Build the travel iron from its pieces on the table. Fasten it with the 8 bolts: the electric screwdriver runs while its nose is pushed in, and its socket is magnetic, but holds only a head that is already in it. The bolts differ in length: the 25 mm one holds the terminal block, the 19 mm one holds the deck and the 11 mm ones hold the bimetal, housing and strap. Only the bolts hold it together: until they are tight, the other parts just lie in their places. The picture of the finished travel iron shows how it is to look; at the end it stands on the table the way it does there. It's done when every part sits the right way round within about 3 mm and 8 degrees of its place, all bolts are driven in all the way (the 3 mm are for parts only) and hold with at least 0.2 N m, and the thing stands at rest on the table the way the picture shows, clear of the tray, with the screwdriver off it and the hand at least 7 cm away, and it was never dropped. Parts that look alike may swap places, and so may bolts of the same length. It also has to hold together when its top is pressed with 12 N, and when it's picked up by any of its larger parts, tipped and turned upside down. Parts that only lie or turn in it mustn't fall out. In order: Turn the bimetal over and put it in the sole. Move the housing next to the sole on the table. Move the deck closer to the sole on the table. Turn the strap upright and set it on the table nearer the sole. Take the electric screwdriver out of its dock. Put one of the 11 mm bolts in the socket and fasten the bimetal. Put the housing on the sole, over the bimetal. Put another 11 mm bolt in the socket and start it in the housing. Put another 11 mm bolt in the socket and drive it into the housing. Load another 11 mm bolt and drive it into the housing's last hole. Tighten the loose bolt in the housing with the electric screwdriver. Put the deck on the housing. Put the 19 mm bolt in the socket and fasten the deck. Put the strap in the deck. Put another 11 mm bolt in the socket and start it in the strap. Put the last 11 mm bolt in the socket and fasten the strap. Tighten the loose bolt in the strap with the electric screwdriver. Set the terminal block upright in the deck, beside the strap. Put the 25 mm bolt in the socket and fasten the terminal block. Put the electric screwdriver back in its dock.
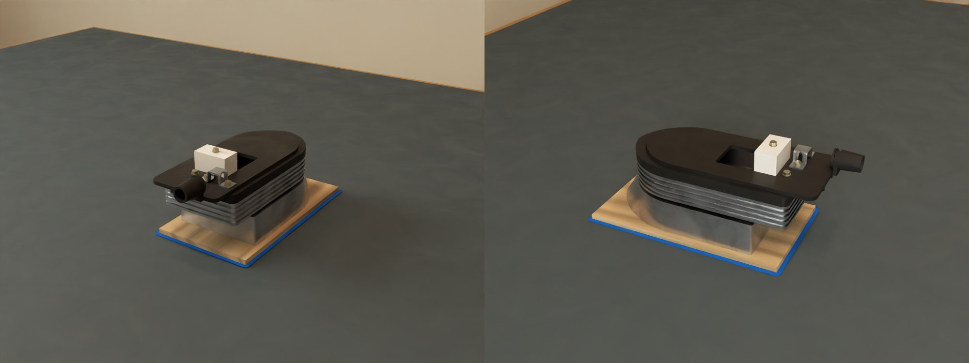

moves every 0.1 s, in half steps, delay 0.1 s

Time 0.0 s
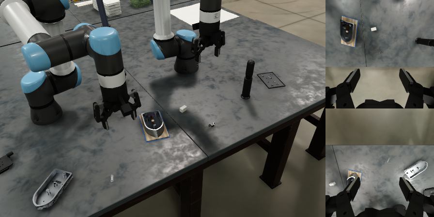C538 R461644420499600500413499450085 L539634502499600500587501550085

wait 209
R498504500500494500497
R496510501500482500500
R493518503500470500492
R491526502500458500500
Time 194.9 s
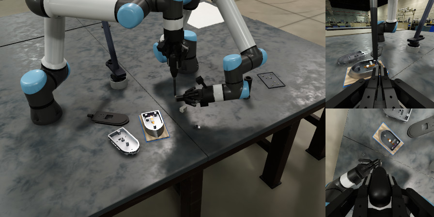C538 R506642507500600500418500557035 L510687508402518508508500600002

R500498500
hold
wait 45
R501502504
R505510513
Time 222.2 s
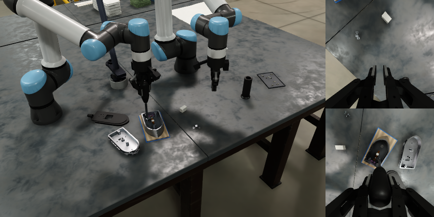C538 R473669499498600499429498430035 L550675513500600499509501600016

hold
hold
hold
hold
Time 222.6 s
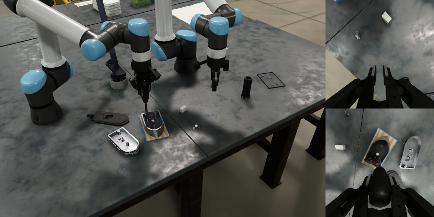C538 R473669500498600499429498429035 L550675513500600499509501600016

R502510500
hold
R500508500
hold
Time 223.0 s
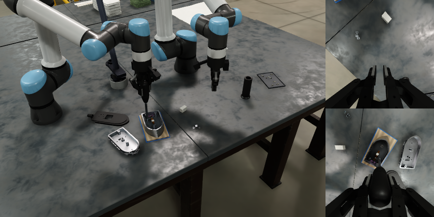C538 R473669500497600499429497430035 L550675513500600499509501600016

hold
hold
hold
hold
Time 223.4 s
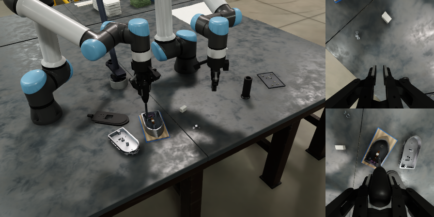C538 R473669500498600499429498430035 L550675513500600499509501600016

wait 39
R500504500 L491502496500498500500
R500492498 L476504488500494500500
R500480498 L458506478500490500504
R502474500 L440512468500486500500
R497462497 L426514463500484500497
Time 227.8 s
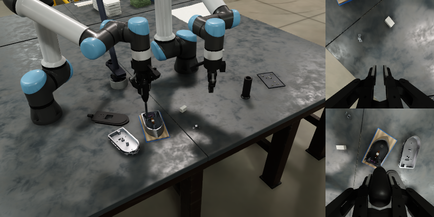C538 R473667499498600499429498430035 L545676510500600500504500600021

R486450491 L419514457500482500500
R464450476 L415510457498480500500
R439458462 L415512457500480502500
R424468454 L417512459500480502500
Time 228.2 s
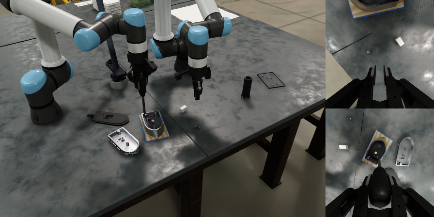C538 R469657497499600499429498430035 L527679501501600500491500600018

R423472452 L415512458498480502500
R423472452 L412512456498480502505
R423470452 L412512456500480502500
R419468451 L412512456500480502500
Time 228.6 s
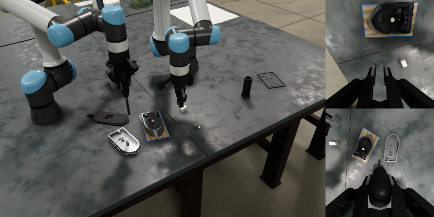C538 R452651486499600499429499430035 L509682492500600500475500597018

R417470449 L413510458498480502500
R417472449 L415512458498480502503
R419476449 L419512457498482502500
R425476452 L417514457500482502500
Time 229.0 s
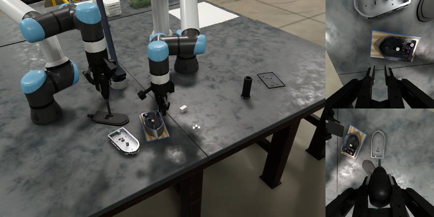C538 R434645475499600500429499430035 L489685482500600500461500592021

R434476457 L413516456500480500500
R447480464 L413516456500480500500
R463484473 L412514454498480502500
R477488483 L413516456498480502505
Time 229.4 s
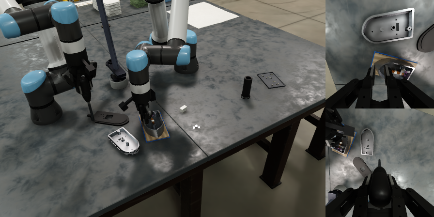C538 R420640466499600500429499430035 L471688473501600501448500585021

L424520465500484502500
L444530475500488502500
L468544487498492502500
L487548495498496502497
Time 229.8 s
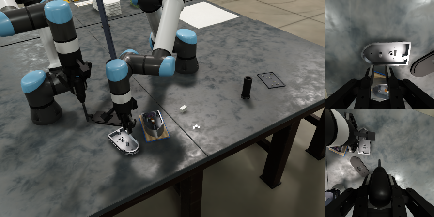C538 R417639464498600499429498430035 L454693465500600501437499578026

L498540500
L502526500
L502512500
hold
